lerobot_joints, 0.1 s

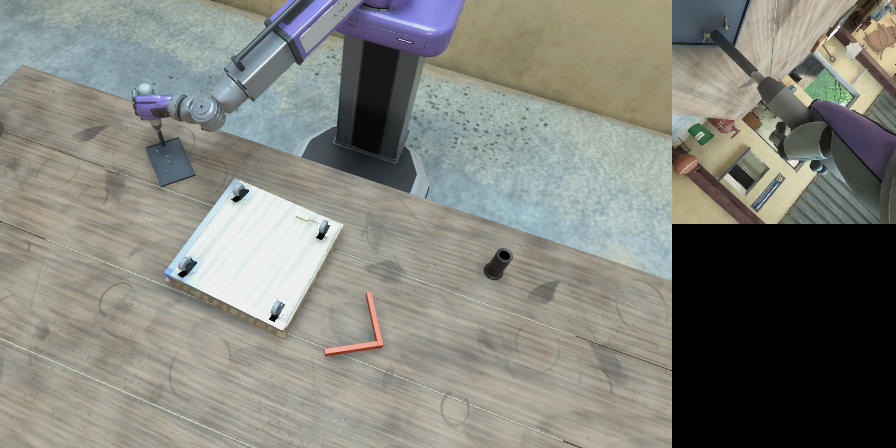R joints 28 68 126 -92 -63 13, 513 -483 162, -62 -78 -5, 78 -60 -18, 0, tips 35 65 102, 19 32 74, 6 29 74, -9 26 68, -20 27 70. Torso joints 690. Base. Camera 1275 283 1107, -51 -14 -85, -35 94 5
{"j1.pos": 27.5, "j2.pos": 68.5, "j3.pos": 126.5, "j4.pos": -91.5, "j5.pos": -62.5, "j6.pos": 13.0, "grip.pos": 0, "thumb_x.pos": 35.4, "thumb_y.pos": 65.3, "thumb_z.pos": 101.7, "index_x.pos": 18.5, "index_y.pos": 32.1, "index_z.pos": 74.5, "middle_x.pos": 5.6, "middle_y.pos": 29.1, "middle_z.pos": 73.7, "ring_x.pos": -8.5, "ring_y.pos": 26.0, "ring_z.pos": 68.5, "little_x.pos": -19.5, "little_y.pos": 27.3, "little_z.pos": 69.9, "t1.pos": 690.0, "forward.pos": 0.0, "left.pos": 0.0, "turn_left.pos": 0.0}

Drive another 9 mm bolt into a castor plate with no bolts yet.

{"j1.pos": 28.0, "j2.pos": 68.1, "j3.pos": 118.1, "j4.pos": -92.7, "j5.pos": -58.6, "j6.pos": 13.2, "grip.pos": 0, "thumb_x.pos": 34.3, "thumb_y.pos": 67.1, "thumb_z.pos": 100.7, "index_x.pos": 19.1, "index_y.pos": 31.8, "index_z.pos": 73.0, "middle_x.pos": 5.4, "middle_y.pos": 29.0, "middle_z.pos": 74.3, "ring_x.pos": -9.3, "ring_y.pos": 28.9, "ring_z.pos": 52.5, "little_x.pos": -16.8, "little_y.pos": 27.2, "little_z.pos": 49.9, "t1.pos": 690.1, "forward.pos": 0.0, "left.pos": 0.0, "turn_left.pos": 0.0}
